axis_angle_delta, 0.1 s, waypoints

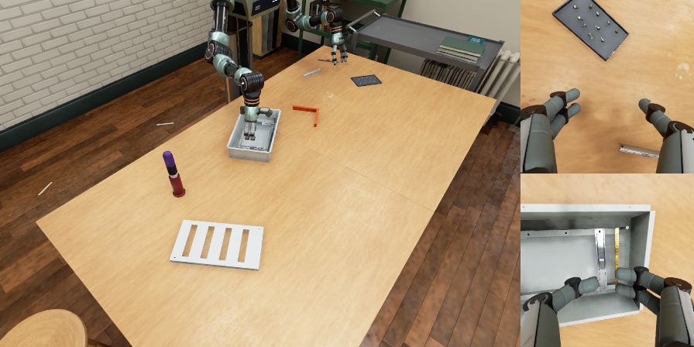R 534 -588 78, 8 -13 -99, 50 -85 15, 20, tips 0 -19 129, 12 18 131, -12 17 131. L 464 254 75, 42 -19 -89, -2 -98 20, 84, tips 0 54 146, 12 -46 146, -12 -46 146. Base. Camera 1202 -1305 877, -45 52 -72, 76 65 -1

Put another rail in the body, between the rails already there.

right position: 0.0 0.0 0.0; gripper: 1.9; thumb: 0.0 0.1 0.0; index: 0.0 0.0 0.0; middle: 0.0 0.0 0.0
left position: -3.8 2.7 -1.3; rotation: 0.04 0.81 0.58 11.1; gripper: 5.3; thumb: 0.0 -1.4 -0.6; index: 0.0 1.9 -1.6; middle: 0.0 1.9 -1.6
base: 0.0 0.0 0.0
